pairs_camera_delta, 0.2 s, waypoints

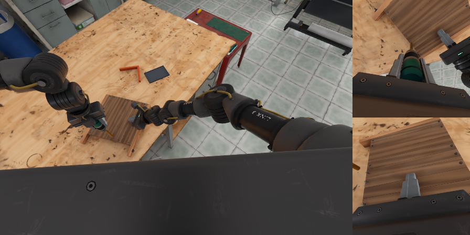R -246 12 824, -75 10 65, 26 -87 43, 0. L -321 31 630, 0 45 89, 92 -36 18, 35. Base. Camera 793, 0 -44 -90

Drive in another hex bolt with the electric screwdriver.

R: position x=+1 y=+3 z=+7 rotation rx=-0.3 ry=+0.9 rz=-0.5 | L: position x=-1 y=-1 z=+2 rotation rx=+0.8 ry=+0.0 rz=+0.4 grip=-15 | base forward=+0 left=+0 turn_left=+0.0
